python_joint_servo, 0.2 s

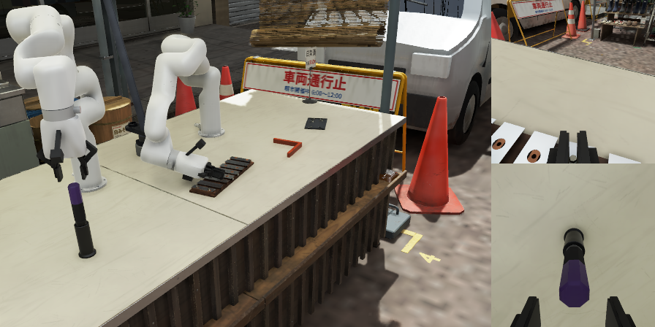R joints 19 -6 -52 116 -5 68 12, 435 -587 257, 0 0 -100, -68 -73 0, 54. L joints 71 46 -2 103 -73 79 149, 447 -50 47, 83 48 -28, 50 -87 0, 6. Camera 1492 -1143 757, -58 70 -41, 78 63 -3
right.servo_j([0.332, -0.108, -0.900, 2.029, -0.087, 1.182, 0.217])
right.gripper.move(0.054)
left.servo_j([1.233, 0.809, -0.040, 1.799, -1.275, 1.386, 2.604])
left.gripper.move(0.006)

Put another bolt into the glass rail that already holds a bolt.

left.servo_j([1.233, 0.817, -0.041, 1.793, -1.276, 1.387, 2.603])
left.gripper.move(0.000)
